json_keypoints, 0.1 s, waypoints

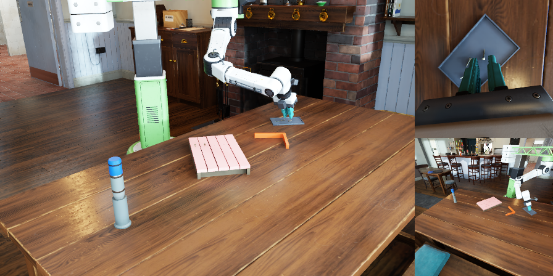R 566 -447 44, 30 36 -88, 76 -65 0, 18. Base. Camera 46 -2172 625, 7 93 -36, 100 -9 -3
{"arm": {"points": [529.8, -490.1, 150.1, 551.8, -434.2, 44.4, 580.7, -458.8, 44.3]}, "base": [0.0, 0.0, 0.000]}

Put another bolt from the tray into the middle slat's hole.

{"arm": {"points": [513.6, -507.9, 136.1, 549.7, -436.6, 44.5, 578.6, -461.2, 44.7]}, "base": [-0.2, 0.2, 0.001]}
